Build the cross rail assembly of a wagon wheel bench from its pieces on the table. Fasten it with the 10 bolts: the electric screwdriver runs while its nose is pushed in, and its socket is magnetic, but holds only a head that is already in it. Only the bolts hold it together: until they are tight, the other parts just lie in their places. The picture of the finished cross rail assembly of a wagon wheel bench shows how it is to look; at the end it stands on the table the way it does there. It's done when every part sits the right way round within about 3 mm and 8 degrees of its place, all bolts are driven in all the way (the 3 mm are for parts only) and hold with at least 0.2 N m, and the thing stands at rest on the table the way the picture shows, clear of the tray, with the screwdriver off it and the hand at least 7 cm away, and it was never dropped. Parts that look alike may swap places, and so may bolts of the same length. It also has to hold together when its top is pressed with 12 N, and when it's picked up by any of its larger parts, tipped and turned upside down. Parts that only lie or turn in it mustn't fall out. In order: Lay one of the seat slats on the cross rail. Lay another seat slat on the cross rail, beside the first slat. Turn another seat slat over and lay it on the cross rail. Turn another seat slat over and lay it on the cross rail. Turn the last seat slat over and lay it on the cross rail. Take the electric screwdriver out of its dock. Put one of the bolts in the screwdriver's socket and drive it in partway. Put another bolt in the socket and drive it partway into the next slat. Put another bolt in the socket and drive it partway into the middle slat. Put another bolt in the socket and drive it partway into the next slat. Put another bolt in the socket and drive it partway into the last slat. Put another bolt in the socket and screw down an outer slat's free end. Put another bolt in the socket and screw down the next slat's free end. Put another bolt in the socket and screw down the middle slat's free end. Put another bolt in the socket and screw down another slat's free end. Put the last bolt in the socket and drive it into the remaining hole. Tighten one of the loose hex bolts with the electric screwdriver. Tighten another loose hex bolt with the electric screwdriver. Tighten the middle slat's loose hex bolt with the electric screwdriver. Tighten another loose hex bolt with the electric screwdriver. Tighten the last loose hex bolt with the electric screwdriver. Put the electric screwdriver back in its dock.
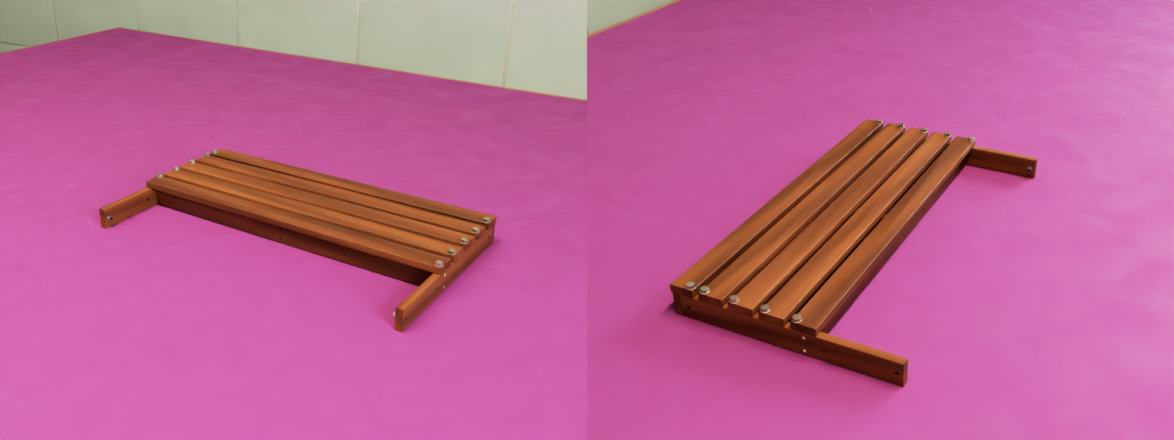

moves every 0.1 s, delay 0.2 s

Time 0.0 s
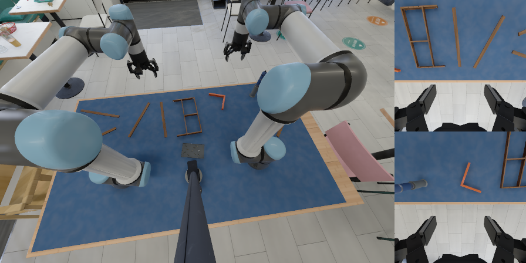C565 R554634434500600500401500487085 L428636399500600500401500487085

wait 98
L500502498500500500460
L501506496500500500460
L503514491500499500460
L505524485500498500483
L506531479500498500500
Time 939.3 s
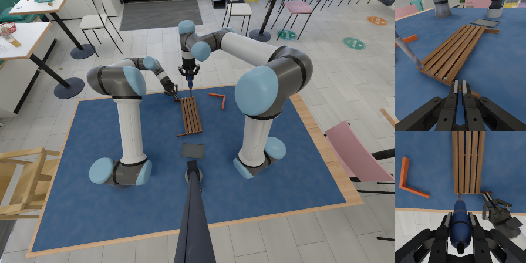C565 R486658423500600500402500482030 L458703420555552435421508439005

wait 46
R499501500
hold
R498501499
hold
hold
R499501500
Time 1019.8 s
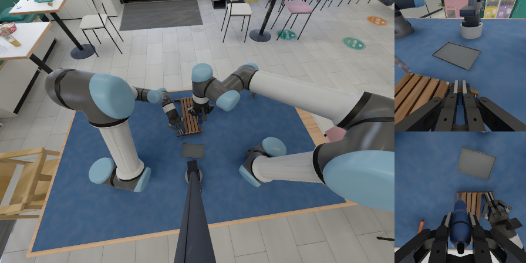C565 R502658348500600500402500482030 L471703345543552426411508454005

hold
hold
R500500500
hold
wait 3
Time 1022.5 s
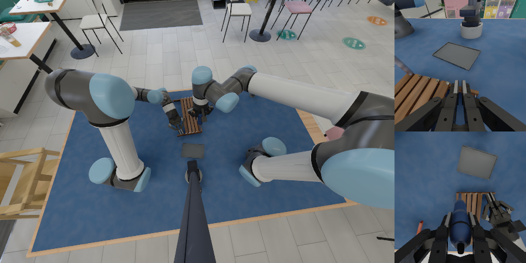C565 R502660349500600500402500482030 L471703345543552426411508454005

hold
hold
hold
hold
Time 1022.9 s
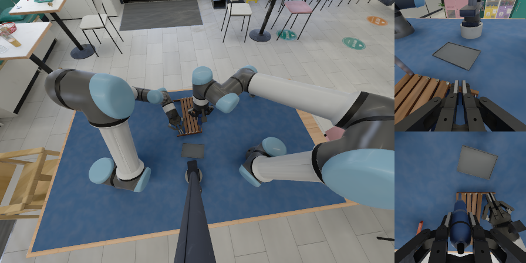C565 R502660349500600500402500482030 L471703345543552426411508454005

hold
hold
R500504500
hold
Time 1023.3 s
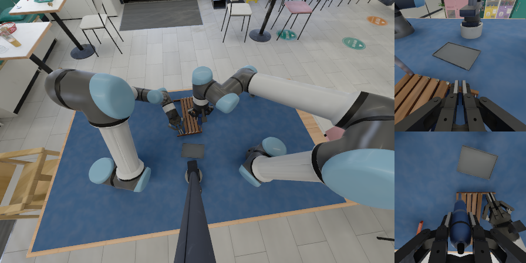C565 R502660349500600500402500482030 L471703345543552426411508454005

hold
hold
hold
hold
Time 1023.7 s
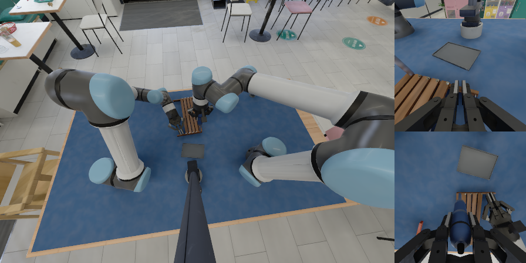C565 R502661349500600500402500482030 L471703345543552426411508454005

hold
hold
hold
hold
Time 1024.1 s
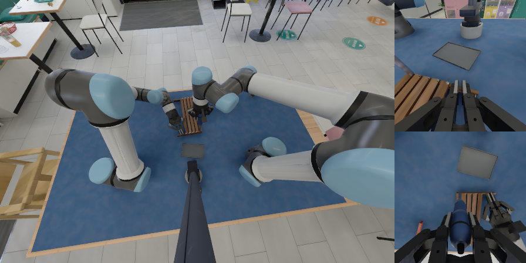C565 R502661349500600500402500481030 L471703345543552426411508454005

hold
hold
hold
hold
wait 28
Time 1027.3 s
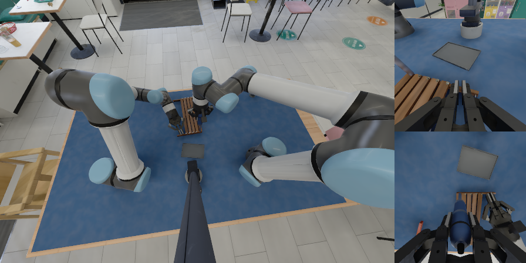C565 R502661349500600500402500482030 L471703345543552426411508454005

hold
hold
hold
hold
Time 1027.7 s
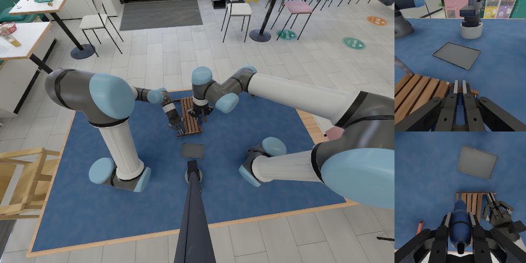C565 R502661349500600500402500482030 L471703345543552426411508454005

R501502500
R501497500
R501491500
R503484501 L500506500
R507478505
R512478510
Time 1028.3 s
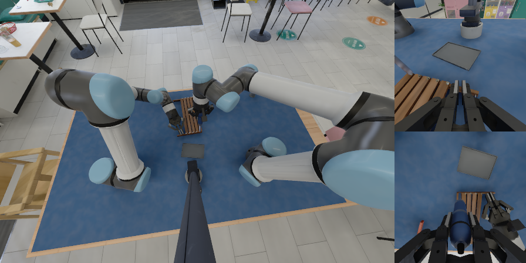C565 R503657349500600500402500482030 L471703345543552426411508454005

R519479515 L500505501
R529483522 L498502504
R536487529 L496497508
R539489532 L492489514
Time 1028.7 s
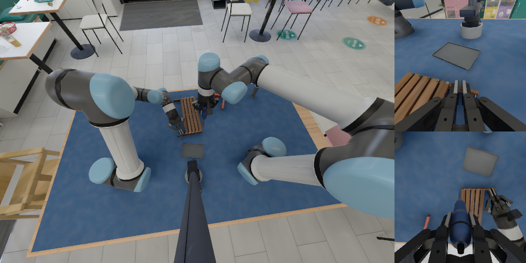C565 R511648355500600500402499482030 L471703345543552426411508454005

R540489532 L490481517501500500535
R541489531 L489476518
R541489532 L488473519
R542490532 L487468522
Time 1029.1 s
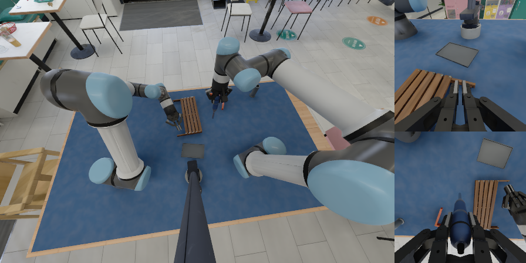C565 R529644369499600500402499482030 L467696352543553427411509454032

R541490532 L487464523
R540490532 L487465522
R541489533 L487468521
R541490532 L490473517
